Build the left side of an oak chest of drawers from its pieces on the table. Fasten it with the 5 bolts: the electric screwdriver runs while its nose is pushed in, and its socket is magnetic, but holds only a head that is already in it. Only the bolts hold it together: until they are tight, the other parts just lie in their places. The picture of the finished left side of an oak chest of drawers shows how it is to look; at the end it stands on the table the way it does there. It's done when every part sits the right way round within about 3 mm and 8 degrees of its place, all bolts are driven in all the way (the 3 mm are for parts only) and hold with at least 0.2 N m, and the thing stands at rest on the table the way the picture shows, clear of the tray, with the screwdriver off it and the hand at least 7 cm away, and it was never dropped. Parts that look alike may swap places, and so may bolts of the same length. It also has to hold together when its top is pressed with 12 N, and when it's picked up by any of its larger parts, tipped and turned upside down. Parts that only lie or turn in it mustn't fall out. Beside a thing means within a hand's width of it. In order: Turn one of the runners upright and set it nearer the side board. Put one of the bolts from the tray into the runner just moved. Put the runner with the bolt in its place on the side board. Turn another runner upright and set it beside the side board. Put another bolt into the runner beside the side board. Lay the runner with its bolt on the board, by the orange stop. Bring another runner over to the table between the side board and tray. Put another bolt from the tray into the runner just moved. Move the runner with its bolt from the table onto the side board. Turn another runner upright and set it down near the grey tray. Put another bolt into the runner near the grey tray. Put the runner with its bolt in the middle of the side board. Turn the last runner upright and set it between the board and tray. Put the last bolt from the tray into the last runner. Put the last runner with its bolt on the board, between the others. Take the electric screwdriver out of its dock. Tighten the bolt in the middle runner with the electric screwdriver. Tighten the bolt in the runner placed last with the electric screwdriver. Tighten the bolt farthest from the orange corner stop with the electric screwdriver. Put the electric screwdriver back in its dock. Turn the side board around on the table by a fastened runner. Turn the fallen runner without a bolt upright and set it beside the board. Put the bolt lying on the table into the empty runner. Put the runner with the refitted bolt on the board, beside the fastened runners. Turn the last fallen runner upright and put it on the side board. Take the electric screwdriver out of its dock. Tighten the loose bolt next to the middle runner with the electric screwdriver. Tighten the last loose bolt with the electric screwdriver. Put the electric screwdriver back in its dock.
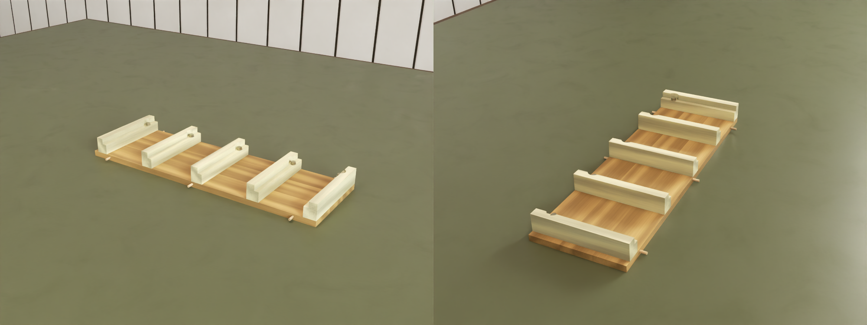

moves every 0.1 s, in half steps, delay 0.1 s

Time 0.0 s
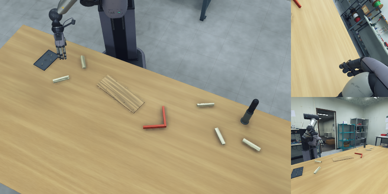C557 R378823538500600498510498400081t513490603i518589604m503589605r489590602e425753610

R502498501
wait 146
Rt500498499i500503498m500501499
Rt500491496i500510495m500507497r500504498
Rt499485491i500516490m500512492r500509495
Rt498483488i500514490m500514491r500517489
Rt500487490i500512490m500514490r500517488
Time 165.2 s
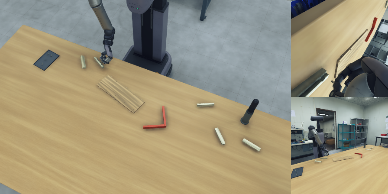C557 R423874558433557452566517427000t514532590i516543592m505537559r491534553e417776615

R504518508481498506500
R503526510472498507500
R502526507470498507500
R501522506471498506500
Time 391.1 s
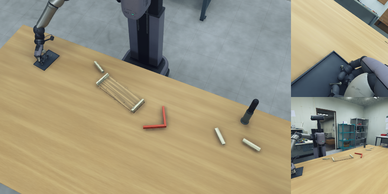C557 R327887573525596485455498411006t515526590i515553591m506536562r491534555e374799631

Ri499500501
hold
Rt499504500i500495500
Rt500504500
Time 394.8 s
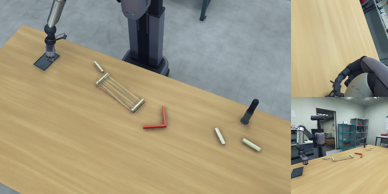C557 R348870560474597504509507401000t514532590i516543592m506537559r491534553e389774624

R586488462496448549500
R585490463493448550500
R584490465488448549500
R582490464485450546500e478514516
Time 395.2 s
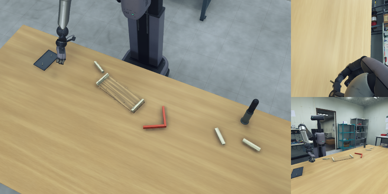C557 R361868553449585491535512407000t514532590i516543592m506537559r491534553e389772626

R577490468483452542500
R569494472481456538500t500502499
R555498476482462534500
R543504482484468528500
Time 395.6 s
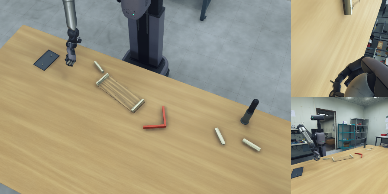C557 R372866547435569469555515418000t514532590i516543592m506537559r491534553e385776627

R530506487486474522500
R520508493488478516500
R511504496492486511500
R507502498495492506500
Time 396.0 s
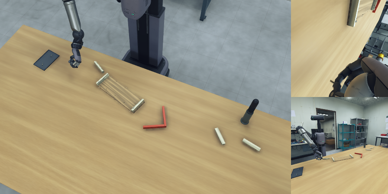C557 R377866544433557453565516426000t514532590i516543592m506537559r491534553e382780628

hold
hold
hold
hold
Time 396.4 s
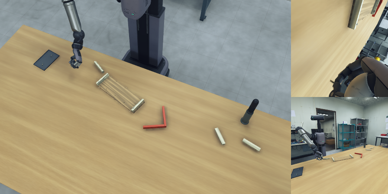C557 R378866544433556452566516427000t514532590i516543592m506537559r491534553e382781628

hold
B498502500
B489508500
B477517500
B466526500
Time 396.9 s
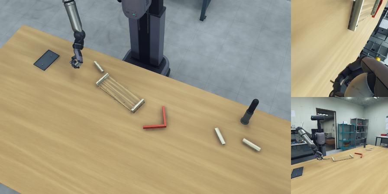C557 R384867547433557452566516427000t514532590i516543592m506537559r491534553e387781631

B459532501
B455534501
R500500500 B455533501
B460530500
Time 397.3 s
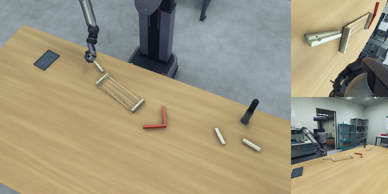C557 R404866557433556452566516427000t514532590i516543592m506537559r491534553e408781642

B469524500
B481515500
B492506500
hold
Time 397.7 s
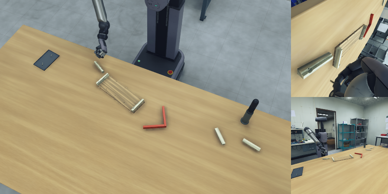C557 R415866563433556452566516427000t514532590i516543592m506537559r491534553e418781647

hold
hold
hold
hold
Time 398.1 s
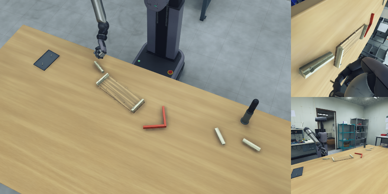C557 R414866563433556452566516427000t514532590i516543592m506537559r491534553e418781647

hold
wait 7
R502502501
R502512501
R502522501
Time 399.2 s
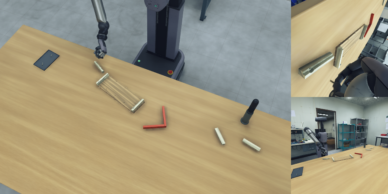C557 R414867563433556452566516427000t514532590i516543592m506537559r491534553e418781647

R500530500
R500534500
R500530500
R500524500
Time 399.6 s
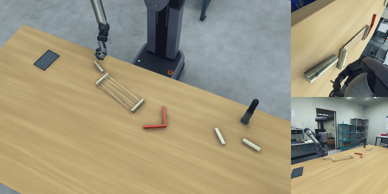C557 R414872563433556452566516427000t514532590i516543592m506537559r491534553e417785645

hold
hold
hold
hold
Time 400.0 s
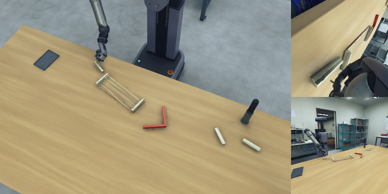C557 R414874562433556452566516427000t514532590i516543592m506537559r491534553e416787645

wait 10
R503500500497500500500
R506508502489500502500t501501500
R506516505480500503500
R504524505474498505500
R502524504472498504500t500501500
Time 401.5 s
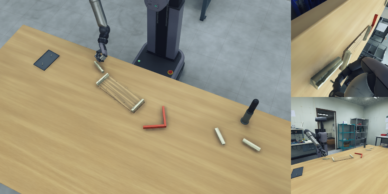C557 R414876563432551447566511426000t515532590i516543592m506537559r491534553e413792646

R500522503472498504500e476564519
R500516503476500502500
R499512502483500502500
R499506502489500502500
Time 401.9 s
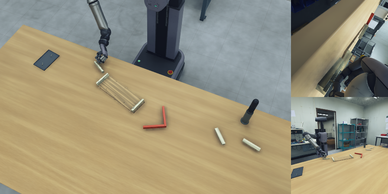C557 R414879563431542441566502425000t515532590i516543592m506537559r491534553e410801648

R500504500
hold
R500500497
R500502497
